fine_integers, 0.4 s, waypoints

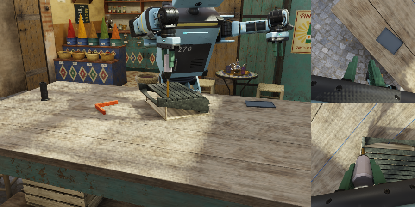R 655 -334 267, 1 0 -100, -92 -38 0, 33. L 487 371 254, 26 0 -97, 0 -100 0, 26. Base. Camera 1850 -704 498, -92 24 -32, 26 97 -1
65508,-33376,26662,-26098,17481,-108,3343,48665,37087,25433,-31122,-73,-4145,2605,0,0,0

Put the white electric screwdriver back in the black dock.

60877,-47071,29766,-22498,21959,-33,0,48572,37097,25463,-31121,-73,-4158,2605,-9,-9,-4
